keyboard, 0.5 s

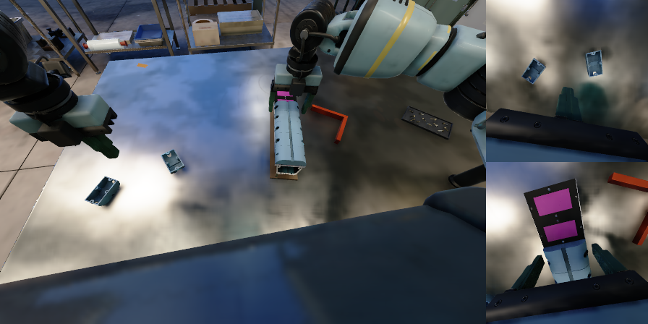R 139 345 406, 0 100 1, 100 0 -9, 92. L -284 287 200, 0 100 0, 99 0 16, 0. Base. Camera 1200, 0 85 52, 100 0 0

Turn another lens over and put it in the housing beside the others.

R> d1 r17 L> d20 f22 w18 q9
